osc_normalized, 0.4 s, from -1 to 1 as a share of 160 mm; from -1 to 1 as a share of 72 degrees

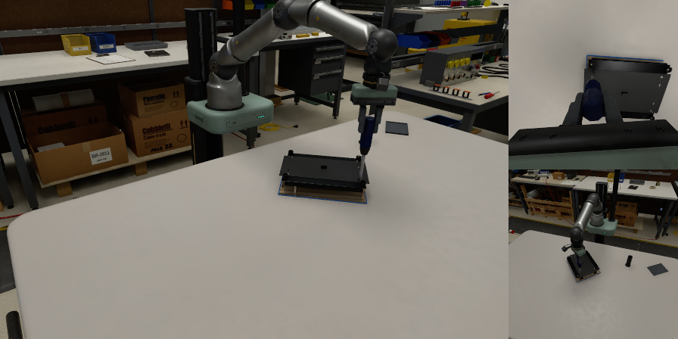R 715 51 219, 0 0 -100, -62 -79 0, 29. Base. Camera 1289 -777 576, -71 53 -46, 60 80 1

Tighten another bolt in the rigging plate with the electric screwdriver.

[0.000, 0.000, 0.000, 0.000, 0.000, 0.000, 1.00, 0.000, 0.000, 0.000]
